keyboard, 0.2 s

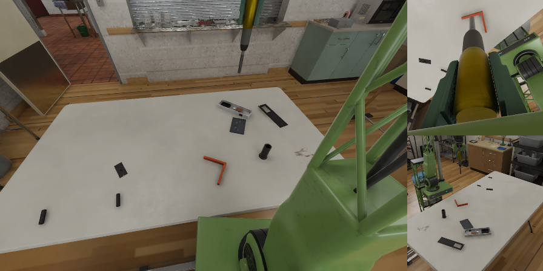R 134 122 562, -6 99 -12, 93 1 -37, 34. Base. Head 2 48. Camera 747, 0 74 67, 100 0 0

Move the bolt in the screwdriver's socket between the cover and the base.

> a8 r25 s24 x34
